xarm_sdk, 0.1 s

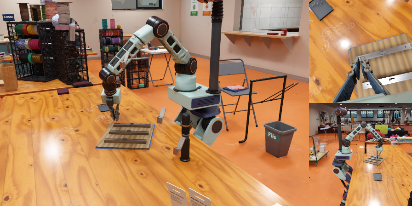R 490 12 74, -19 -34 -92, -86 50 -1, 6. Base. Camera 881 1400 620, -39 -86 -31, -91 42 -2
arm.set_servo_cartesian([490.0, 11.5, 73.9, -179.6, -23.3, -120.5])
arm.set_gripper_position(37)
base.move(0.0, 0.0, 0.0)

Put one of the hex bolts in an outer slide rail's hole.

arm.set_servo_cartesian([490.4, 11.7, 63.0, -179.6, -23.0, -120.5])
arm.set_gripper_position(35)
base.move(0.0, 0.1, 0.0)
